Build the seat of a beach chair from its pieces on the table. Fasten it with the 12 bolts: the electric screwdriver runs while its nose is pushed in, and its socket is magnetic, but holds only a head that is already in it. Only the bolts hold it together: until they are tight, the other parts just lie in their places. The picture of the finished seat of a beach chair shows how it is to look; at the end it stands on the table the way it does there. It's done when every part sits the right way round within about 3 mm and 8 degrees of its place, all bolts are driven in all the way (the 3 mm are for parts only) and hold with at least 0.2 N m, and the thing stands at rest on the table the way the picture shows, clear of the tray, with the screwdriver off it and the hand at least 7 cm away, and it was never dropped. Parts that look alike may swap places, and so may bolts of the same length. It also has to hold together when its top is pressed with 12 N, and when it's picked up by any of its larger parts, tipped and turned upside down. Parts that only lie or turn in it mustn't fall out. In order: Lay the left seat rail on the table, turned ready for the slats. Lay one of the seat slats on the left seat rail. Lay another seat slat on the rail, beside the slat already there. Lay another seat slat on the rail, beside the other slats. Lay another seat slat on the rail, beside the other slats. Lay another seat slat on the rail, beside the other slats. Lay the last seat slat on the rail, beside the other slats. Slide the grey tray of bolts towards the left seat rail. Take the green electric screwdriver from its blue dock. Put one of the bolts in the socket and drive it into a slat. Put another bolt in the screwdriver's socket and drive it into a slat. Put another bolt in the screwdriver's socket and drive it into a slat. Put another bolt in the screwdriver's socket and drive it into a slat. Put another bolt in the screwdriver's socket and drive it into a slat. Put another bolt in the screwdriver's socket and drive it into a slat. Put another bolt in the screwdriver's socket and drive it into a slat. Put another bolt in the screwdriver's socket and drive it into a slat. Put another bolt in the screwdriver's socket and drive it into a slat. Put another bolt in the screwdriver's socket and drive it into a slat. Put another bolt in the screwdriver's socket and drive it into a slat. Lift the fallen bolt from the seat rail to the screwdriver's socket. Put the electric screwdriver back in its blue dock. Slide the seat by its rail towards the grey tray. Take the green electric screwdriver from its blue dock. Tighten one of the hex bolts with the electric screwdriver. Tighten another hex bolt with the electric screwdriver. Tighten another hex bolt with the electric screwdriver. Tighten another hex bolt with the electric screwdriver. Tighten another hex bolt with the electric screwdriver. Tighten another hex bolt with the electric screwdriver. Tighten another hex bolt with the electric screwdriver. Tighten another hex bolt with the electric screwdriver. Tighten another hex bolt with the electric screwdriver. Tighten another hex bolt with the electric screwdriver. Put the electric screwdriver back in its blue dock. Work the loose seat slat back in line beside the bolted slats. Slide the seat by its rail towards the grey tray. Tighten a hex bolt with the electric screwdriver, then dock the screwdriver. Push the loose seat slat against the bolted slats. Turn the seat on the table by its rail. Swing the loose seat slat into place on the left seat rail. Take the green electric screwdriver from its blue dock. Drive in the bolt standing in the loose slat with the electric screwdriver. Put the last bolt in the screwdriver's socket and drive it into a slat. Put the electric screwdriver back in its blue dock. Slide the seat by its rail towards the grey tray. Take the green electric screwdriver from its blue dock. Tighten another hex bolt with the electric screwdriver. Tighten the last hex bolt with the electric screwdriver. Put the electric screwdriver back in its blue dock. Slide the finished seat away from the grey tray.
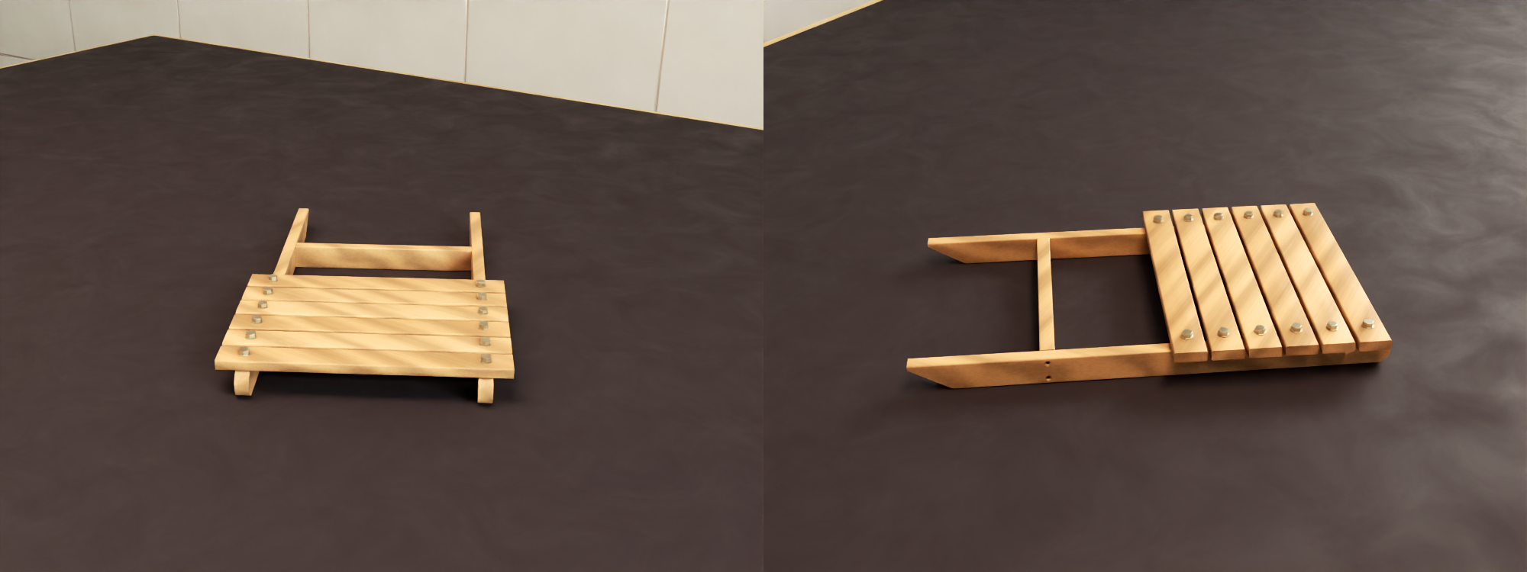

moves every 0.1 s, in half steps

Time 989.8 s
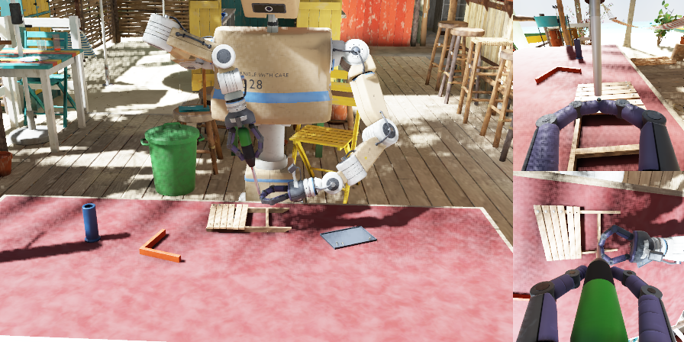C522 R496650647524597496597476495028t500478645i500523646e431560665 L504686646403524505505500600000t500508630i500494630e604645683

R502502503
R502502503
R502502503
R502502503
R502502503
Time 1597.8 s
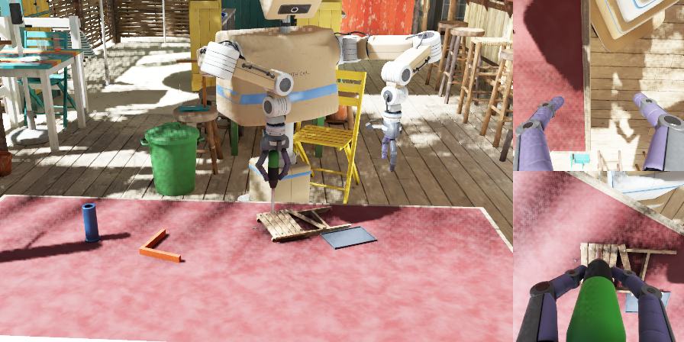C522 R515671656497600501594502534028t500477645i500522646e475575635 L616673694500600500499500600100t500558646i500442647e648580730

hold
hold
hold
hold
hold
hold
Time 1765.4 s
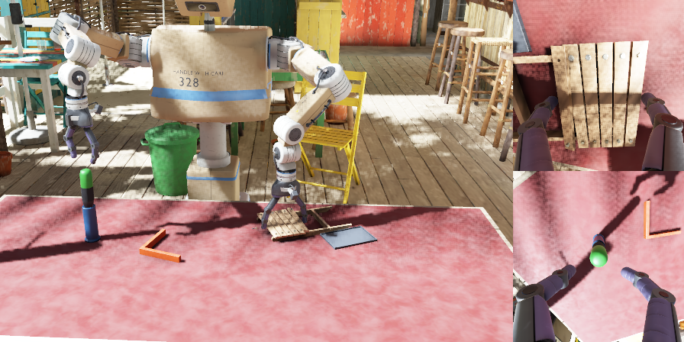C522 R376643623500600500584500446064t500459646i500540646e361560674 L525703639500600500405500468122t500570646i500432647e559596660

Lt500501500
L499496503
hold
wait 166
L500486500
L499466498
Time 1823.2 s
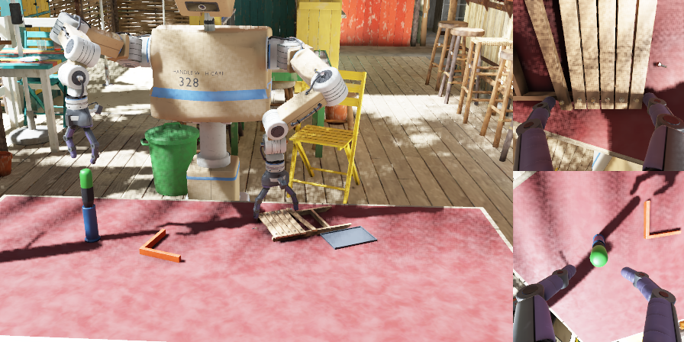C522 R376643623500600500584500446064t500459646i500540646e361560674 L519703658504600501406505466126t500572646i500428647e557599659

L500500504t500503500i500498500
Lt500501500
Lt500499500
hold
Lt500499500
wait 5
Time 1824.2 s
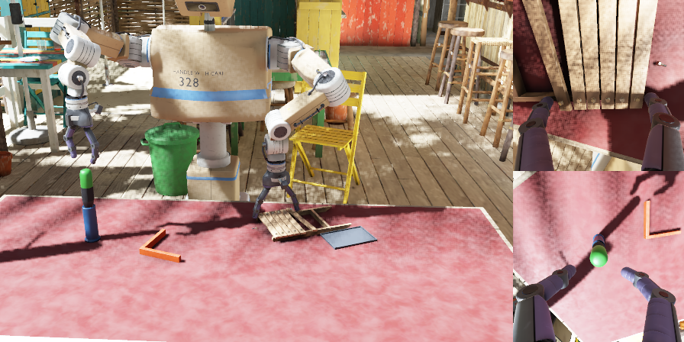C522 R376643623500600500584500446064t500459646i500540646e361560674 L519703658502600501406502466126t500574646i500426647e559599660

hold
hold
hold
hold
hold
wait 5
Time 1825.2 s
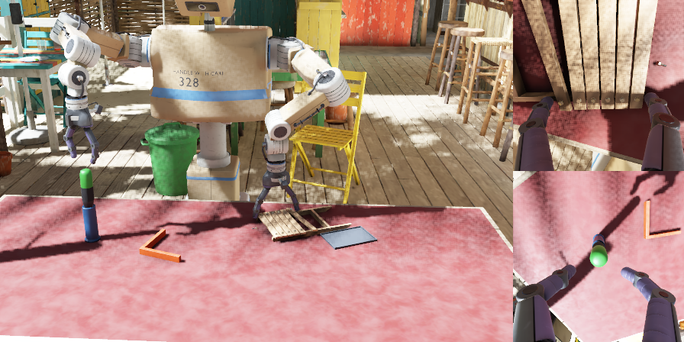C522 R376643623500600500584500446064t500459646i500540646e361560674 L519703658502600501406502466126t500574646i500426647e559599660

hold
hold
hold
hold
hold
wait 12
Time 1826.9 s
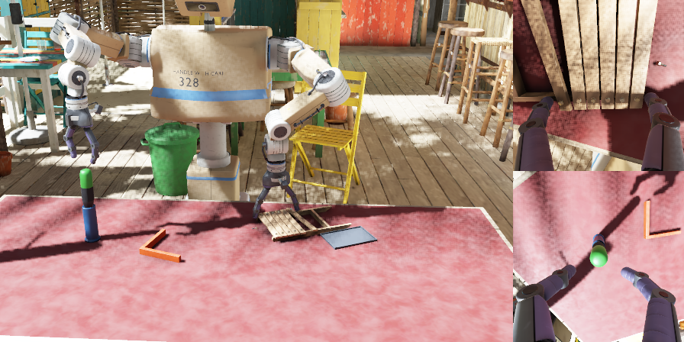C522 R376643623500600500584500446064t500459646i500540646e361560674 L519703658502600501406502466126t500574646i500426647e559599660

hold
hold
hold
hold
hold
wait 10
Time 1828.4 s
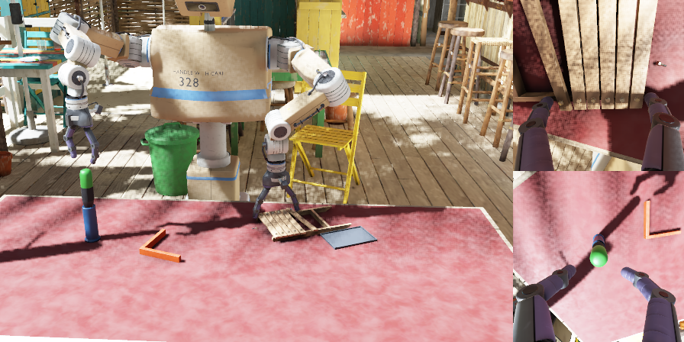C522 R376643623500600500584500446064t500459646i500540646e361560674 L519703658502600501406502466126t500574646i500426647e559599660

hold
hold
hold
hold
hold
hold
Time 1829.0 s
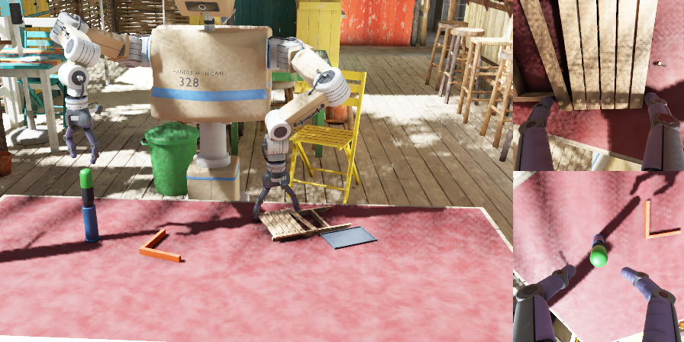C522 R376643623500600500584500446064t500459646i500540646e361560674 L519703658502600501406502466126t500574646i500426647e559599660

hold
hold
hold
hold
hold
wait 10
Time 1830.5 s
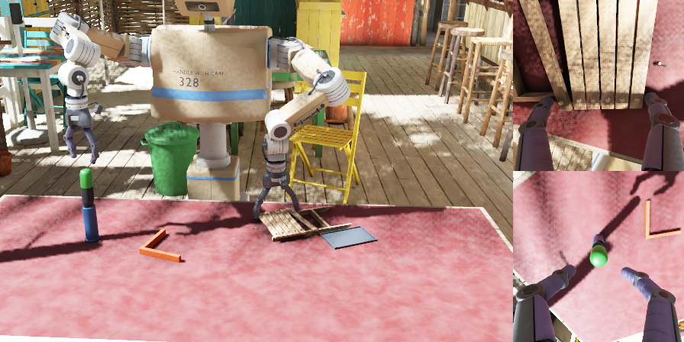C522 R376643623500600500584500446064t500459646i500540646e361560674 L519703658502600501406502466126t500574646i500426647e559599660

hold
hold
hold
hold
hold
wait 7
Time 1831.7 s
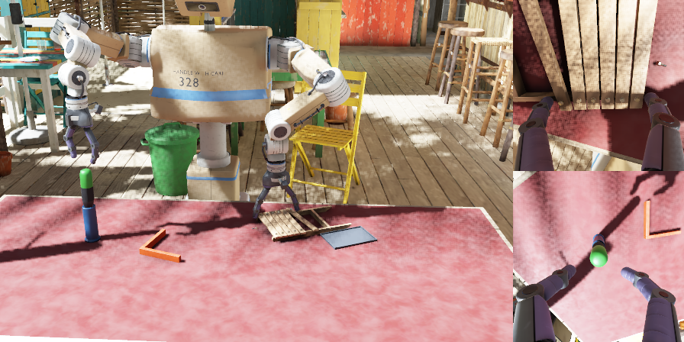C522 R376643623500600500584500446064t500459646i500540646e361560674 L519703658502600501406502466126t500574646i500426647e559599660

hold
hold
hold
hold
hold
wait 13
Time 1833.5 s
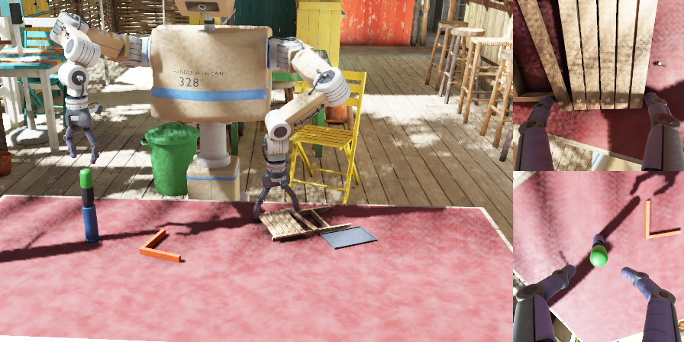C522 R376643623500600500584500446064t500459646i500540646e361560674 L519703658502600501406502466126t500574646i500426647e559599660

hold
hold
hold
hold
hold
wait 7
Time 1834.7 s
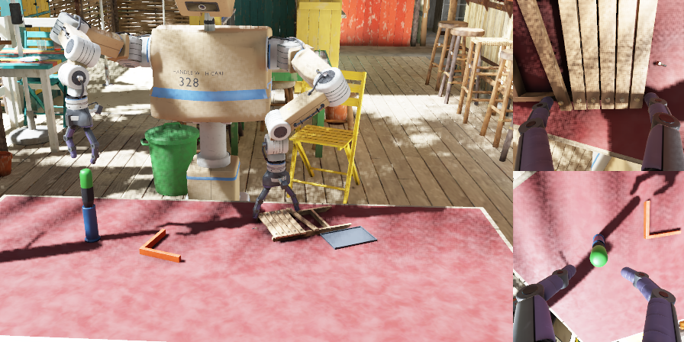C522 R376643623500600500584500446064t500459646i500540646e361560674 L519703658502600501406502466126t500574646i500426647e559599660

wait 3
Lt500499500i500501500
Lt500495502i500507503
L498498501t500491503i500514504
Lt500487504i500521505
Lt500488503i500521504
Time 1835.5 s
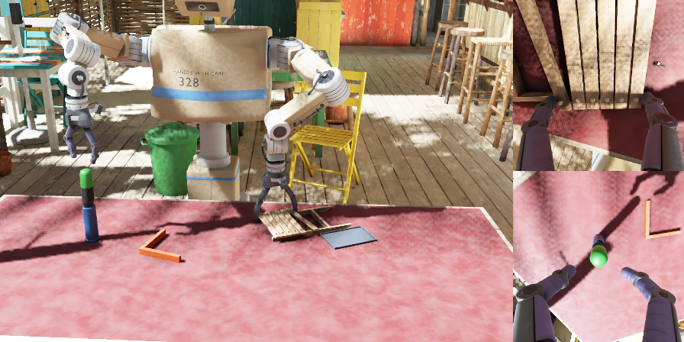C522 R376643623500600500584500446064t500459646i500540646e361560674 L518703658502600501406503466121t500569648i500432649e559599660

Lt500488503i500520504
hold
Lt500488502
L500500500
L498500501
hold
Lt500488502i500521503
hold
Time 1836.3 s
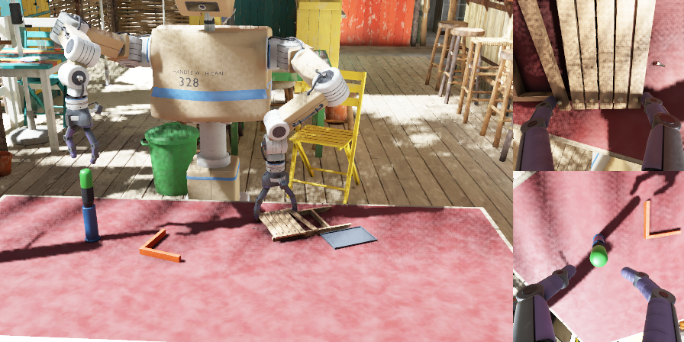C522 R376643623500600500584500446064t500459646i500540646e361560674 L518703658503600501406503466119t500567648i500432648e558599660

L498498501
Li500522504
hold
hold
hold
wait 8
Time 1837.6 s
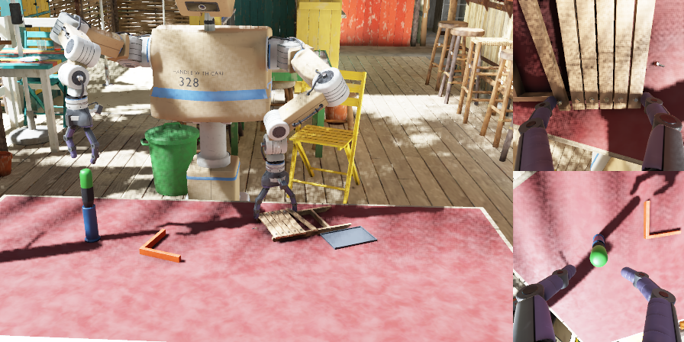C522 R376643623500600500584500446064t500459646i500540646e361560674 L518703658503600501406503466119t500567647i500432648e558599660

hold
hold
hold
hold
hold
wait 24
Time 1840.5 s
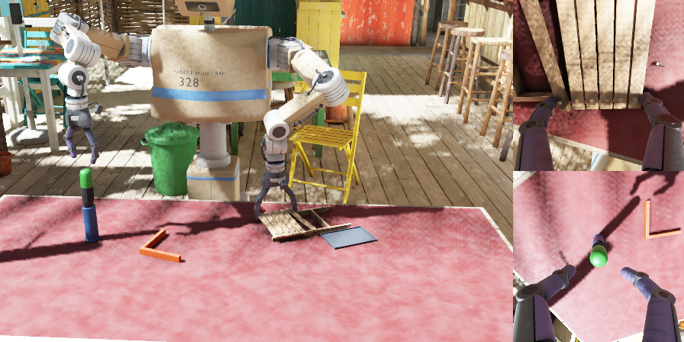C522 R376643623500600500584500446064t500459646i500540646e361560674 L518703658503600501406503466119t500567647i500432648e558599660

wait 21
Lt500483503i500531504
L499496503t500478503i500538503
Lt500477503i500540502
hold
L498496501t500476502
hold
hold
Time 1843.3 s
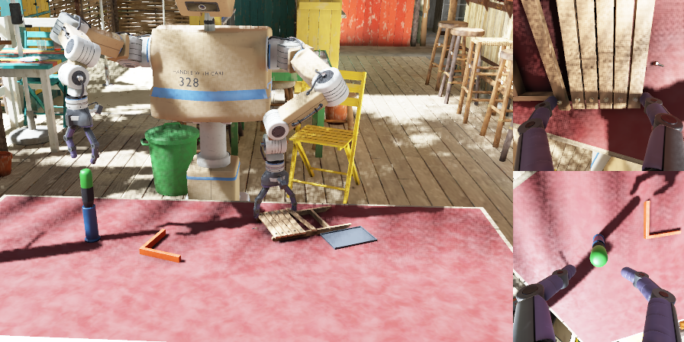C522 R376643623500600500584500446064t500459646i500540646e361560674 L518703658503600501406503466117t500567647i500433648e558599659

L501498502t500477503
hold
L501498502500500500500
hold
Lt500478503i500536503
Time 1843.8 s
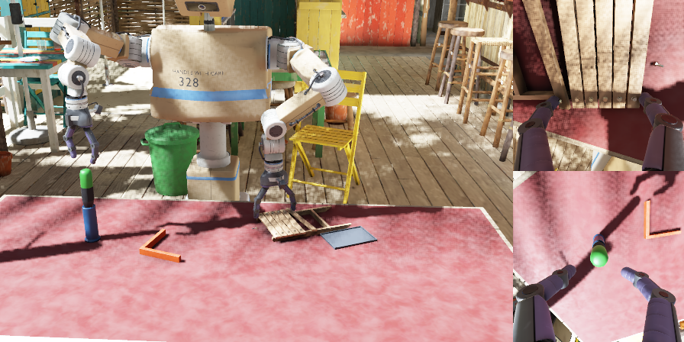C522 R376643623500600500584500446064t500459646i500540646e361560674 L518703658505600501406505466114t500566647i500436648e556599659

L502500503t500478503
Li500536502
hold
Lt500477502
Li500535502
hold
Lt500478503i500534503
Lt500479503
Li500533503
Lt500480503
Li500532503
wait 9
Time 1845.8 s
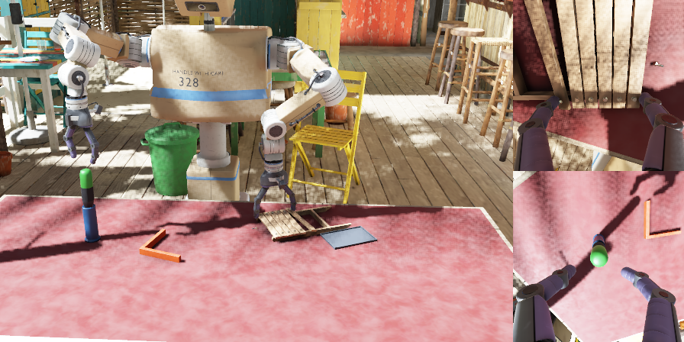C522 R376643623500600500584500446064t500459646i500540646e361560674 L518703658505600501406505466114t500566647i500436648e556599659

hold
hold
hold
hold
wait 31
Lt500489502i500518503
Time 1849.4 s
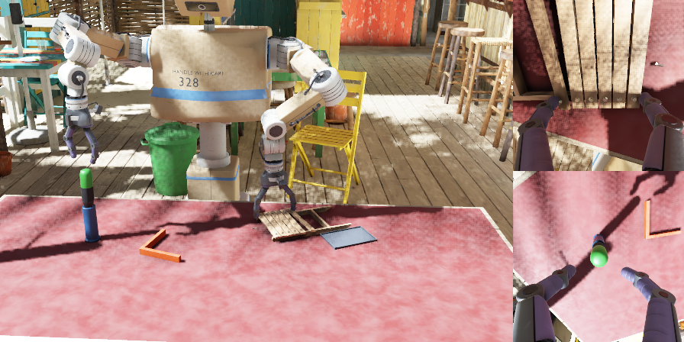C522 R376643623500600500584500446064t500459646i500540646e361560674 L518703658505600501406505466114t500566647i500436648e556599659

Lt500499500i500502500
Lt500502500i500498500
Lt500504500i500496501
Lt500507499i500492499
Lt500508498i500492498
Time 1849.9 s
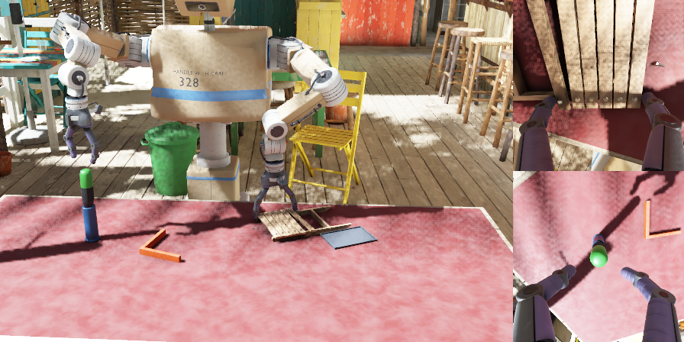C522 R376643623500600500584500446064t500459646i500540646e361560674 L518703658504600501406504466126t500572647i500429647e557599659

Lt500505499
Li500498499
hold
hold
L499494503
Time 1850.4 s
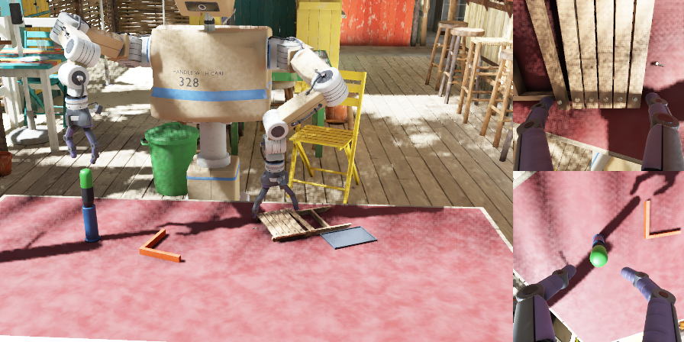C522 R376643623500600500584500446064t500459646i500540646e361560674 L518703658503600501406504466126t500576646i500425646e557599659

L500490500
L500484500
L499478503
L503470501t500499500i500501500
L507460496498498501500
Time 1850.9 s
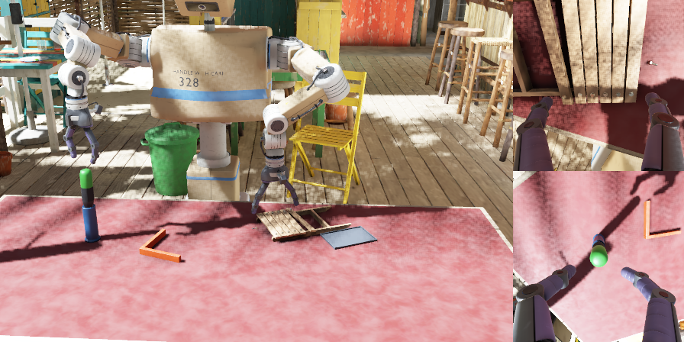C522 R376643623500600500584500446064t500459646i500540646e361560674 L518698658503600501406503466126t500575646i500426646e558596659

L519458489499496503500t500488500i500511500
L539470475499496503500t500493502i500508503
L552486463499494503500t500489503i500517504
L558494457499494503500t500482503i500529503
L559496454499494503500i500527502
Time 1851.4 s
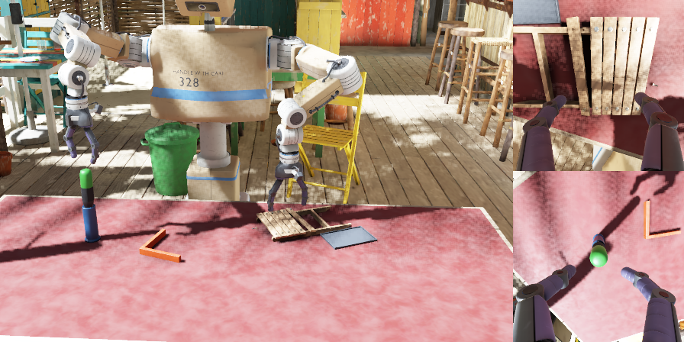C522 R376643623500600500584500446064t500459646i500540646e361560674 L529693649500600500408500462089t500556650i500451650e568591664

L557496455499494503500t500482500i500527499
L557496458498492501500t500489498i500514497
L551496461498494501500t500481496i500528490
L541498467498496501500t500478493i500520491
L529506479498498501500t500476493i500522491
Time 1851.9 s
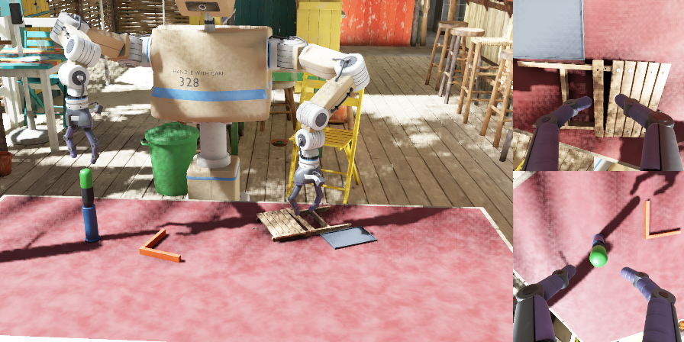C522 R376643623500600500584500446064t500459646i500540646e361560674 L542693638499600500410499457026t500528645i500485642e575590668

L516508491t500475493i500519493
L506504499t500503503i500487506
hold
hold
hold
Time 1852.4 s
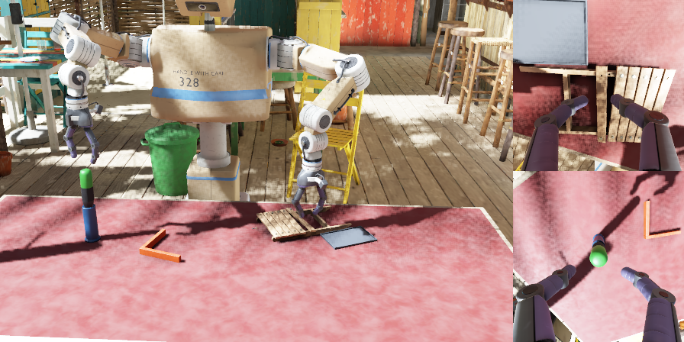C522 R376643623500600500584500446064t500459646i500540646e361560674 L544694638499600499410499457034t500526646i500476647e575590668

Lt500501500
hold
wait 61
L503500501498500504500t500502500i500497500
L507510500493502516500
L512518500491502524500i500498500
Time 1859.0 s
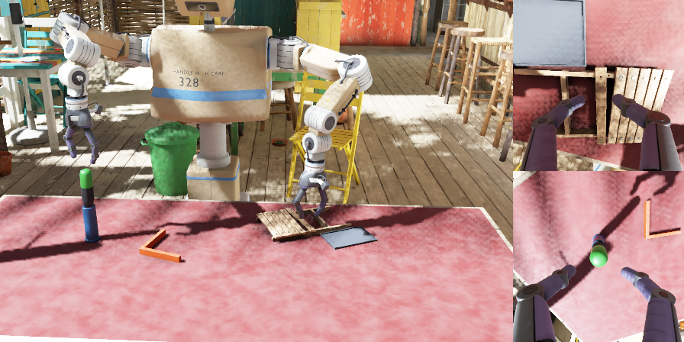C522 R376643623500600500584500446064t500459646i500540646e361560674 L544696637492600497410491458039t500528646i500472647e578591670

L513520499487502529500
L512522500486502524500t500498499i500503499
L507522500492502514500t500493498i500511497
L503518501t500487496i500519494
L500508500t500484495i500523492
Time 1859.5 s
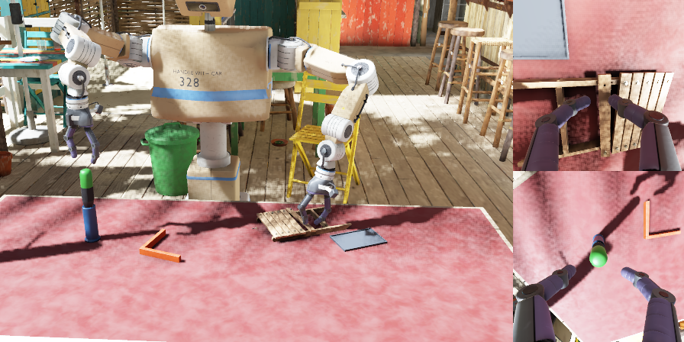C522 R376643623499600500584500446064t500459646i500540646e361560674 L546702636478597490411476460018t500519643i500485643e585596677

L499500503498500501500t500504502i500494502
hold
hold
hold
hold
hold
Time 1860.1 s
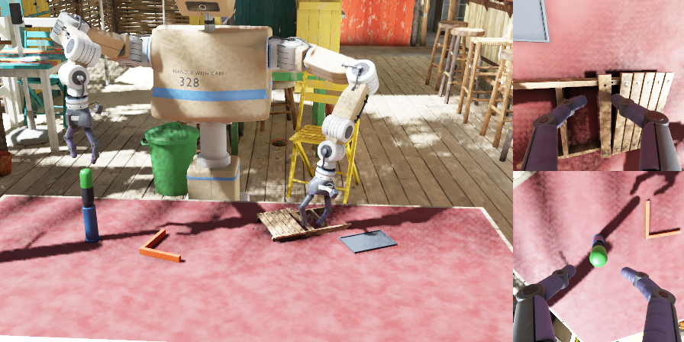C522 R376643623499600500584500446064t500459646i500540646e361560674 L546702636478597490412476460033t500526646i500476646e585596678

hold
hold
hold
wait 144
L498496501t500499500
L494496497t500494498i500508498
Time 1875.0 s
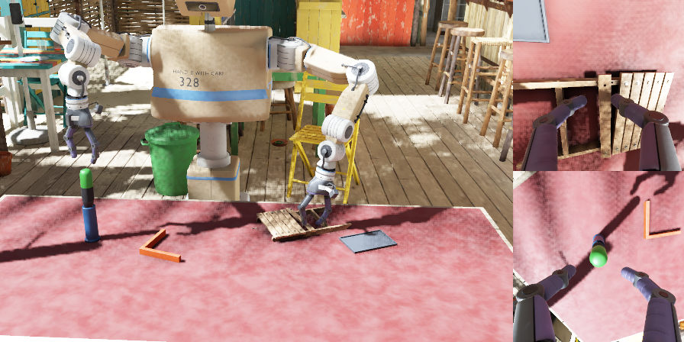C522 R376643623499600500584500446064t500459646i500540646e361560674 L546702636478597490412476460033t500525646i500476646e585596678

L488496495t500486496i500519494
L489500497t500479492i500529488
L493504500t500482494i500524490
L496504500t500509504i500487506
L498506501i500482508
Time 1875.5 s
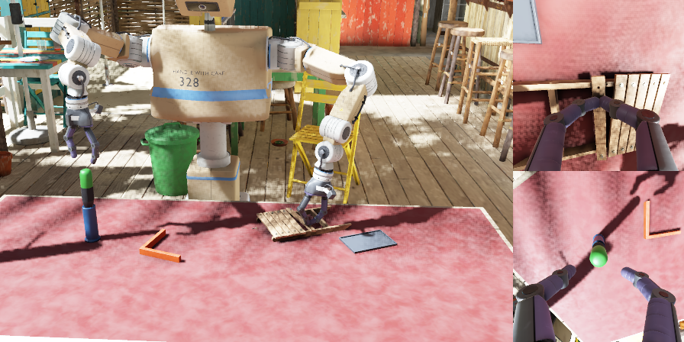C522 R376642623500600500584500446064t500459646i500540646e361560674 L544702635478597490412476460000t500509641i500492642e584597676

L499508503t500515506
L502508503500498500500i500485505
L505508504500496500500t500503500i500482506
L506508506500494500500i500480507
L507508508499494498500t500499500i500477508
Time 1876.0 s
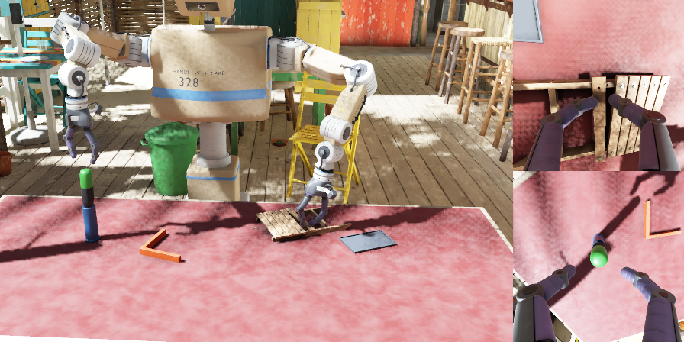C522 R376643623500600500584500446064t500459646i500540646e361561673 L544702635478597489413475458015t500523646i500491641e584597677

L508510509500494500500i500474509
L506506506500494500500i500486504
L506500506500494500500i500503499
L503496505500494500500i500509498
L503496505500494500500i500509498
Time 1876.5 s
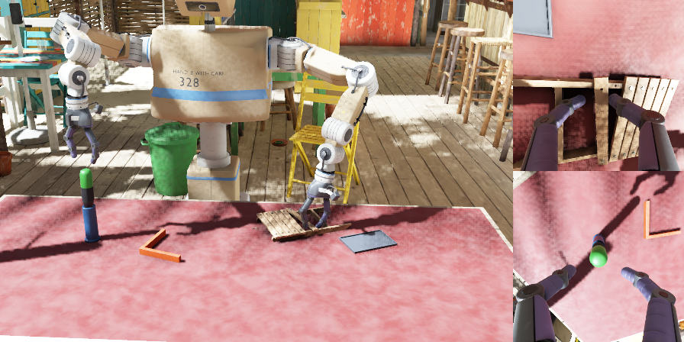C522 R376642623499600500584500446064t500459646i500540646e361560674 L546704637479597488415475453031t500522646i500475648e585598678

L503496505
L503496505500496500500
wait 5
L499498503
hold
hold
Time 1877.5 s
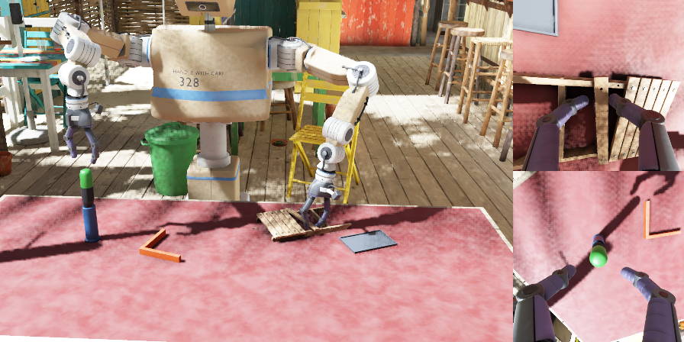C522 R376643623499600500584500446064t500459646i500540646e361560674 L547704637479597488416475451027t500522646i500478647e586598679

hold
hold
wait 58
L498496501t500497499i500503499
L498494501501500497500t500494498i500508497e491494489
L496494500t500490496i500514495
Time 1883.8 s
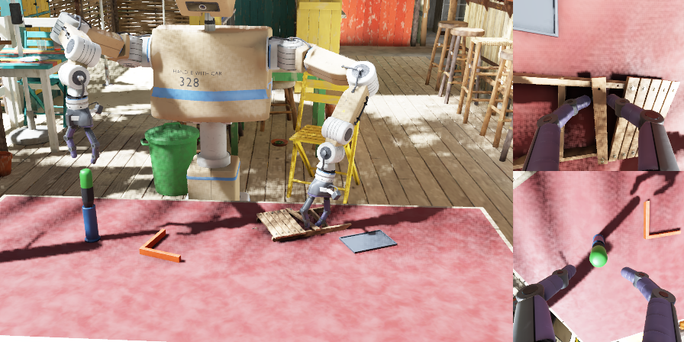C522 R376643623499600500584500446064t500459646i500540646e361560674 L547704637480597488416476451019t500518645i500483645e585597678

Lt500485494i500521491
Lt500486495i500520492
L498496501t500488496i500518493
Lt500484493i500524489
Lt500483492i500525488
Lt500481492i500526487
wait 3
